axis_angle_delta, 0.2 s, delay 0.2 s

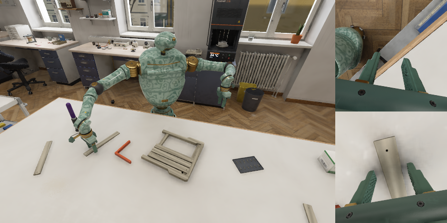R 534 -562 18, 0 0 -100, -77 -64 0, 58. L 413 389 151, 1 0 -100, 100 7 1, 41. Base. Camera 1330 -247 823, -79 18 -58, 22 97 0

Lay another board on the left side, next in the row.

right position: -0.1 -0.1 -0.1
left position: 0.0 0.0 0.0
base: 0.0 0.0 0.0
